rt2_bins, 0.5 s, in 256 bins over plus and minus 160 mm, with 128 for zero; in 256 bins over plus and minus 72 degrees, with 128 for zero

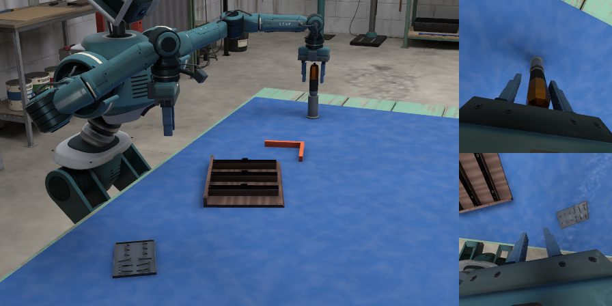R 374 -332 258, 0 0 -100, 37 -93 0, 32. L 453 626 150, 0 0 -100, 99 12 0, 56. Base. Camera 1077 -1562 747, -38 85 -37, 92 40 -1

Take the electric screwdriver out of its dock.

0 128 128 128 128 128 128 181 128 128 128 128 128 128 255 128 128 128
